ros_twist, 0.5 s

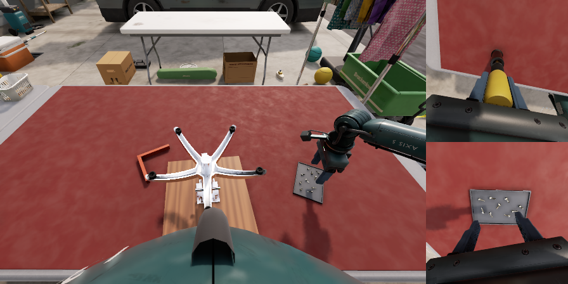R 459 -350 81, 0 0 -100, 99 -17 0, 69. L 302 705 197, 0 0 -100, 0 -100 0, 34. Base. Head 0 47. Camera 109 0 597, 68 0 -73, 0 -100 0

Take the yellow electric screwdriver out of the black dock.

right_twist: {linear: {x: -0.036, y: -0.029, z: -0.072}, angular: {x: 0.00, y: 0.00, z: 0.38}}
right_gripper: {position: 0.009}
left_twist: {linear: {x: 0.002, y: 0.001, z: 0.150}, angular: {x: 0.00, y: 0.00, z: 0.00}}
left_gripper: {position: 0.000}
cmd_vel: {linear: {x: 0.000, y: 0.000}, angular: {z: 0.000}}
head: {pan: 0.00, tilt: 0.00}
